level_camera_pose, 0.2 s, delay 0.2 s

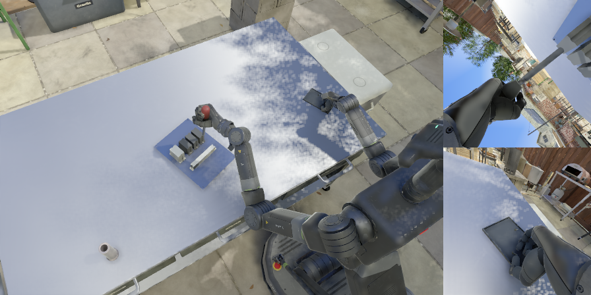R 568 1243 971, -23 97 9, 23 -4 97, 5, tips 18 32 106, 18 61 108, 7 43 74, -10 40 66, -21 39 60. L -83 1013 719, -100 4 0, 0 -8 -100, 0, tips 35 -63 103, 20 -36 70, 5 -35 70, -9 -31 65, -21 -30 63. Base. Camera 1244, 4 87 50, 100 -4 0
R642811493477597509523496597005t500500500i500500500m500500500r500500500l500500500 L479753430400504500500492400000t500500500i500500500m500500500r500500500l500500500 B500500500

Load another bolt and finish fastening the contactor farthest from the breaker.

R642811493477597509523496597000t499504500i500494499l500501499 L479753430400505500500492400000t499497499i501492487m500490487r499489491l500488484
